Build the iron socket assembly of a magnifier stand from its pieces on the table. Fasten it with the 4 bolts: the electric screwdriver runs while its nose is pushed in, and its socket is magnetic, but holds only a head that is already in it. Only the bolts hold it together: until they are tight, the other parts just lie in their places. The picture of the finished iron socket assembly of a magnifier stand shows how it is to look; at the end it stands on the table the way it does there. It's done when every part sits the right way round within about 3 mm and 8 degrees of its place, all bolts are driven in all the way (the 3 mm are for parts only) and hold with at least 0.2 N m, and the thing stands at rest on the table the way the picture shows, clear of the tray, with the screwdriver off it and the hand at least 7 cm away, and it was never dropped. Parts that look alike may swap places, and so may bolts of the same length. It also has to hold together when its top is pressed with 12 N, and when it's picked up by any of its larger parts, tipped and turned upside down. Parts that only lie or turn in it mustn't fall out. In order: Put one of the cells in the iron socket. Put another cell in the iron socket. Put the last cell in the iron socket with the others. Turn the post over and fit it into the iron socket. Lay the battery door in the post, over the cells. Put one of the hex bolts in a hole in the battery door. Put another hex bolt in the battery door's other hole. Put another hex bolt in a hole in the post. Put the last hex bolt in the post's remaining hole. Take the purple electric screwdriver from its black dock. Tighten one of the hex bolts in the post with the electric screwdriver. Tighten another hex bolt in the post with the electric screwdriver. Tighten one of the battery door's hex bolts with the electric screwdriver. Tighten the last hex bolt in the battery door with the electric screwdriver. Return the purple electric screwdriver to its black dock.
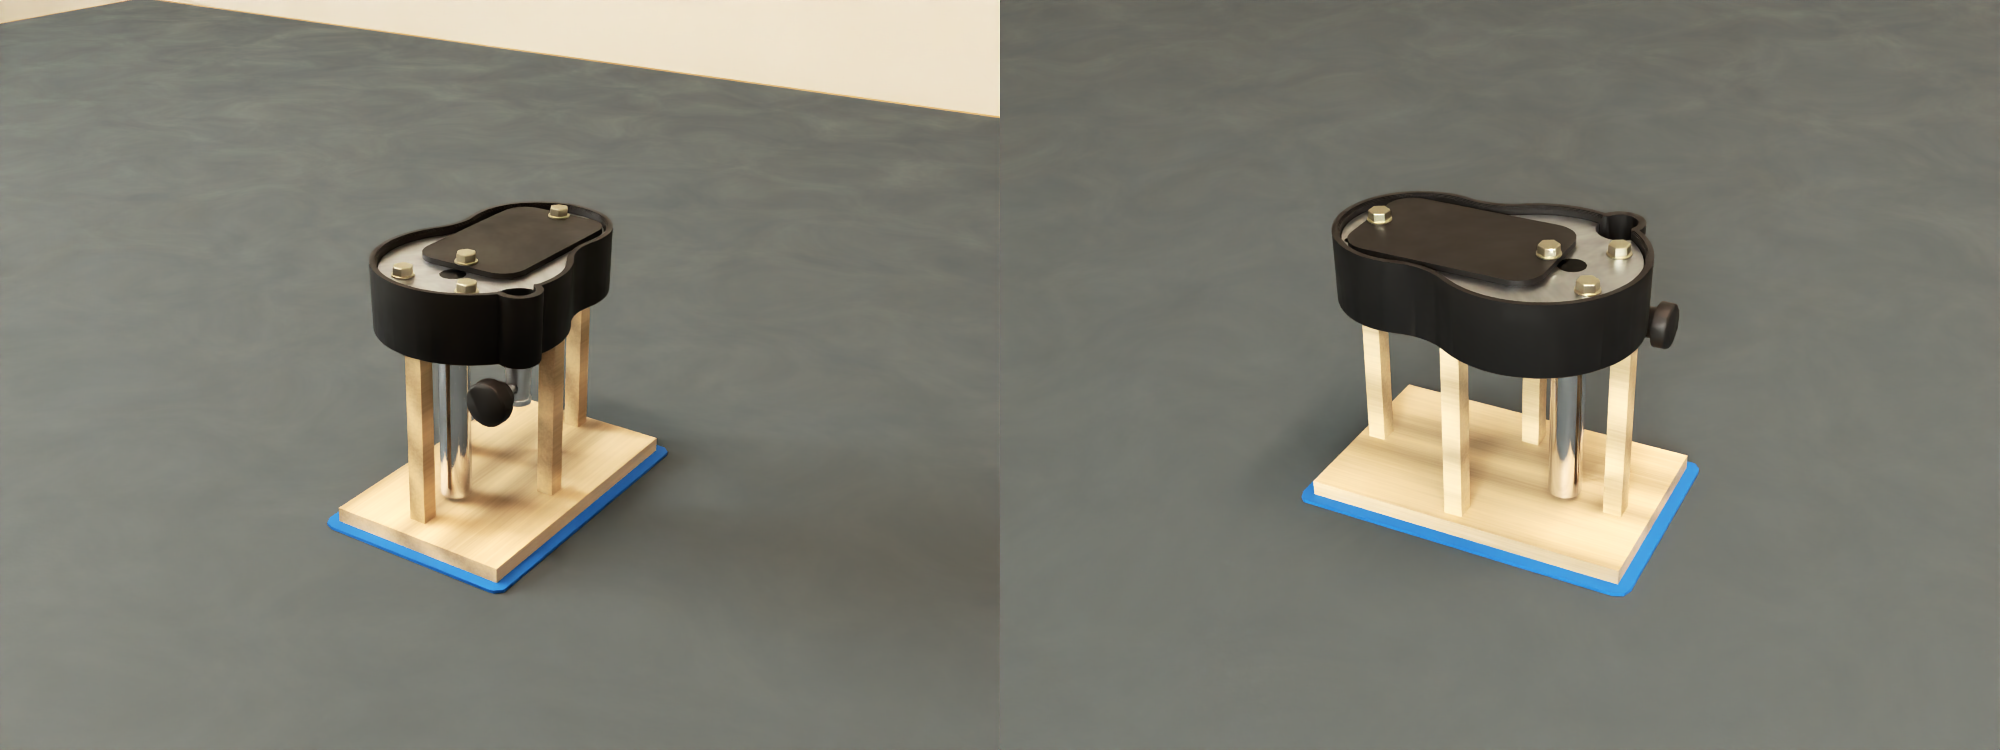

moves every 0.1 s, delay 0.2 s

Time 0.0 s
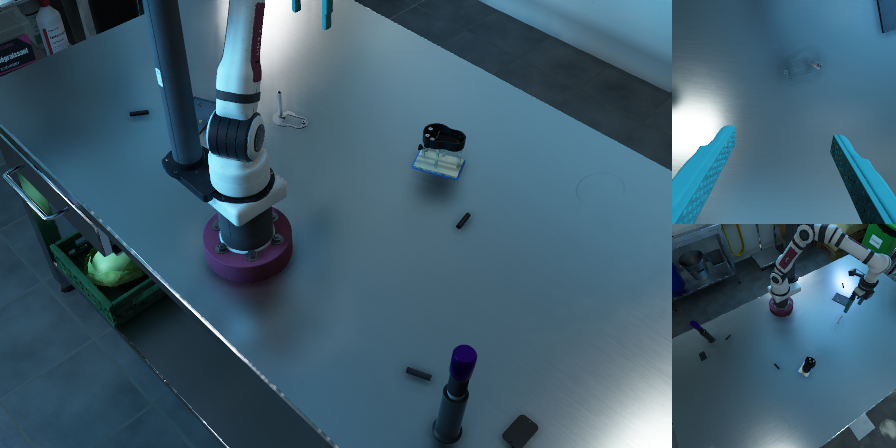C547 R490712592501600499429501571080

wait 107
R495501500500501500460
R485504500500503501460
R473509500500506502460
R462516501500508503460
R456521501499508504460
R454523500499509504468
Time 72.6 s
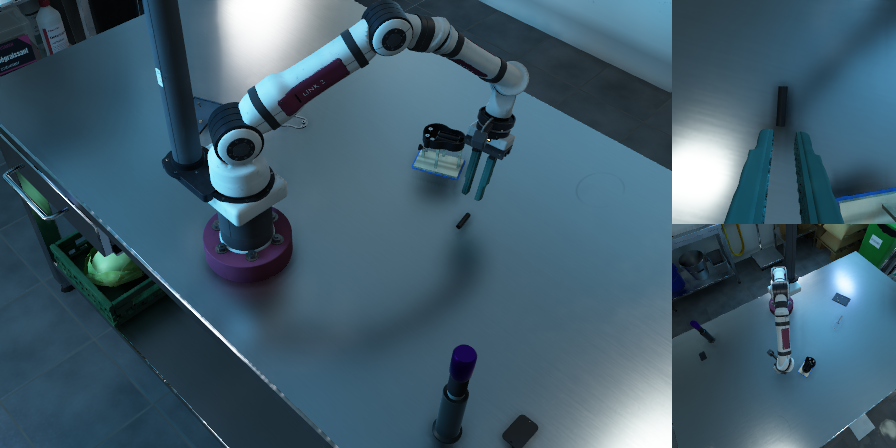C547 R572765516486597481420500560017

hold
hold
hold
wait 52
R497502497502500499500
R493505491506498496500
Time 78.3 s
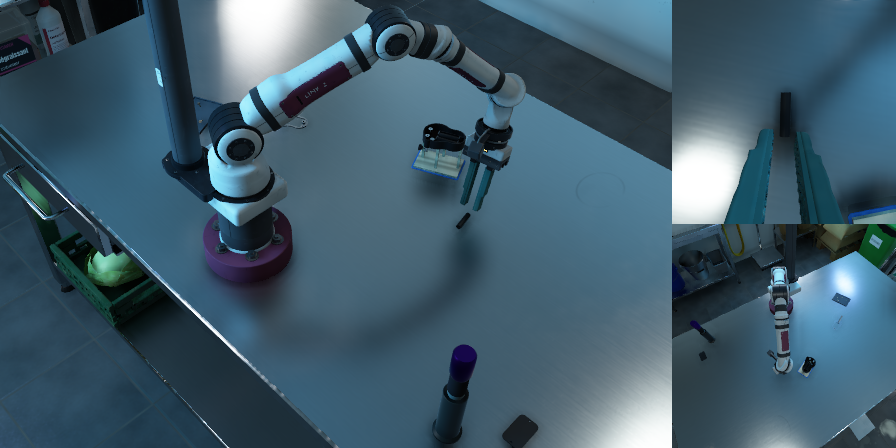C547 R572770515487597480420502561017

R490507485510497493500
R487508482512496491500
R489510484511497492500
R493513490507498495500
R497511496503499498500
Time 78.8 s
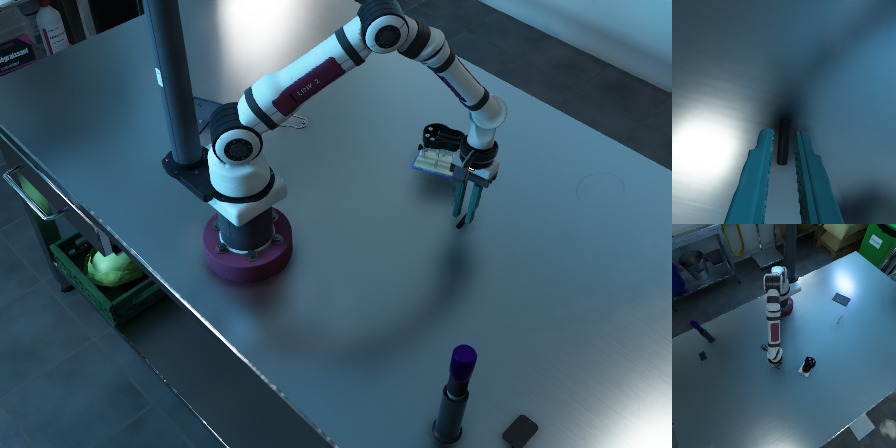C547 R567773508498600494418501557017

R499506499501500499500
hold
hold
R500499500500500500495
hold
R500500500
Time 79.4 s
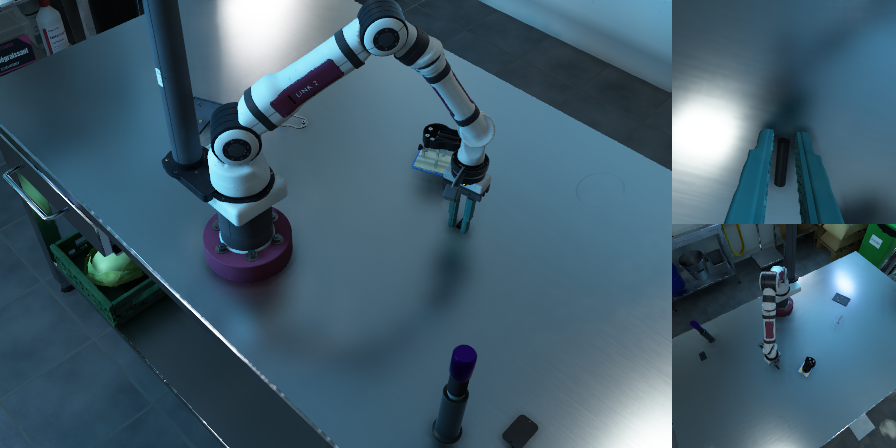C547 R566777506501600499417501556017

R500500500500500500497
hold
R500500500500500500497
hold
hold
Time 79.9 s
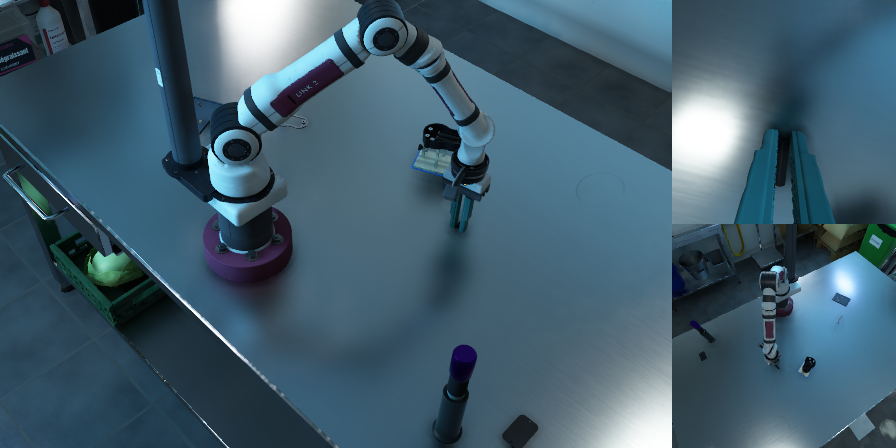C547 R566777506501600499418501557010

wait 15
R500495500
R500482500
R498470504500503501500
R496465513500510502500
R494465523501519503500
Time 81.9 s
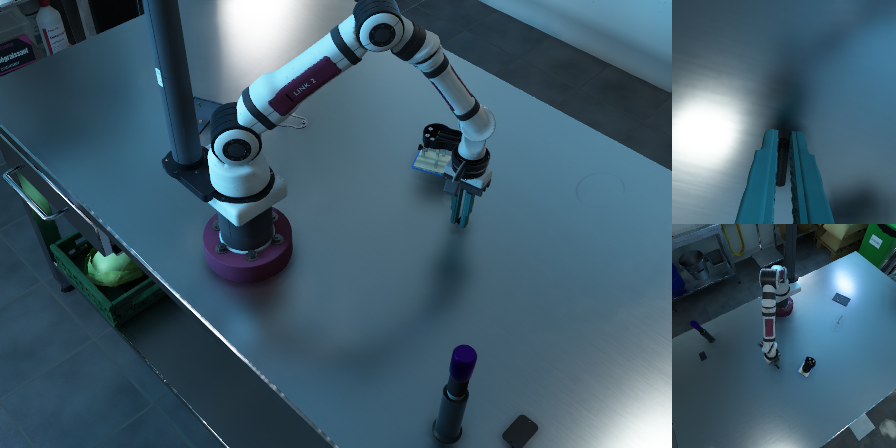C547 R566772507501600499418501557009

R495466532501526504500
R495469539501530505500
R495475541500532506500
R494480541500532506500
R493484543500532506500
